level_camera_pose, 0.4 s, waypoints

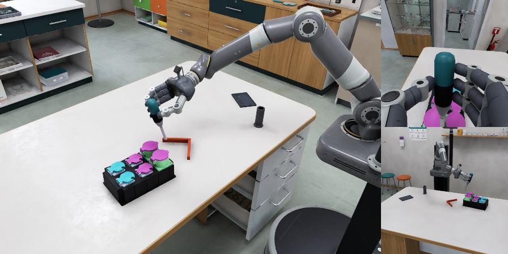R -116 618 992, -66 32 -68, -72 -1 70, 29, tips 0 -28 175, 30 24 178, 0 25 177, -30 25 178. Base. Camera 915, 1 57 82, 100 -1 0
R471654498434532432428499570029t500500500i500500500m500500500r500500500 B500500500

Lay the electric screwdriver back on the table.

R489667516465564432410499544015t500525490i500486495m500488496r500488496
